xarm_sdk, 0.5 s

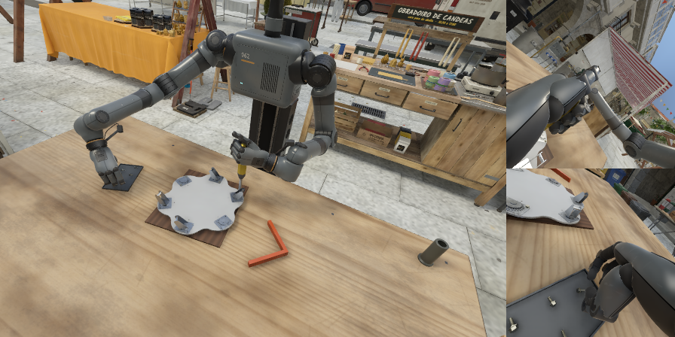R 633 -290 24, -10 11 -99, 55 83 3, 3, tips 17 33 107, 25 60 108, 6 44 75, -13 40 66. L 403 57 230, -37 -92 13, -93 35 -15, 0, tips 70 -93 79, 24 -38 71, 6 -37 70, -13 -33 66. Camera 1036 405 690, -72 -30 -63, -46 88 11
right.set_servo_cartesian([633.4, -290.3, 24.3, 178.2, -8.4, 146.8])
right.set_gripper_position(22)
right.move_thumb(17.3, 32.7, 107.3)
right.move_index(25.1, 59.9, 108.3)
right.move_middle(5.6, 43.6, 74.8)
right.move_ring(-13.1, 40.1, 66.3)
left.set_servo_cartesian([402.9, 57.4, 229.6, -49.0, -78.5, 117.9])
left.set_gripper_position(0)
left.move_thumb(69.9, -93.2, 79.4)
left.move_index(24.2, -38.1, 71.0)
left.move_middle(5.6, -37.0, 69.7)
left.move_ring(-12.5, -33.4, 65.6)

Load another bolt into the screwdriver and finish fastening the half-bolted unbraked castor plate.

right.set_servo_cartesian([634.7, -290.5, 23.5, 178.6, -8.8, 150.5])
right.move_thumb(17.4, 33.3, 107.2)
right.move_index(24.7, 60.0, 108.2)
right.move_middle(5.6, 43.6, 74.9)
right.move_ring(-13.2, 40.0, 66.4)
left.set_servo_cartesian([403.9, 58.5, 225.7, -45.2, -78.1, 114.1])
left.move_thumb(66.9, -94.7, 78.9)
left.move_index(24.2, -39.2, 66.1)
left.move_middle(5.6, -39.3, 63.5)
left.move_ring(-12.5, -35.8, 59.9)
